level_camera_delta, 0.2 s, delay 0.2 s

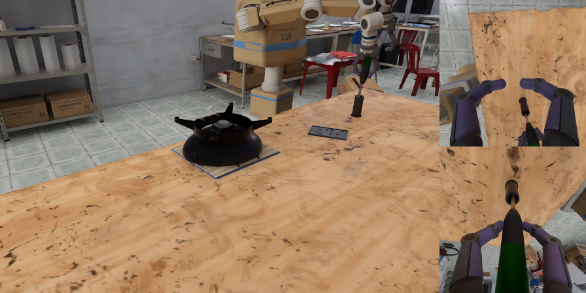R 637 348 1453, 16 95 27, -79 -5 62, 26, tips 0 -22 146, 0 21 146. L 779 276 1624, 17 98 12, 59 0 -80, 21, tips 0 19 130, 0 -19 130. Base. Camera 542, 0 43 90, 100 0 0

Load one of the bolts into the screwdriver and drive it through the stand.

R500429498500500495485t500527488i500461479 L500500500500500500500t500500500i500501500 B500500500
